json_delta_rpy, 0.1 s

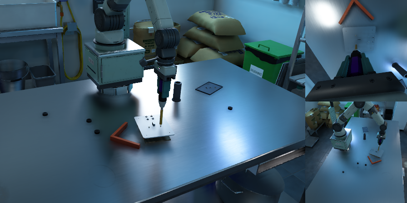R 502 -13 199, 1 0 -100, -100 9 -1, 32. Camera 1450 -645 749, -75 47 -46, 50 86 6

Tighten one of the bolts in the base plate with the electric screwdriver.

{"arm": {"position": {"x": 0.0, "y": 0.0, "z": -1.8}, "grip": 0.00}}
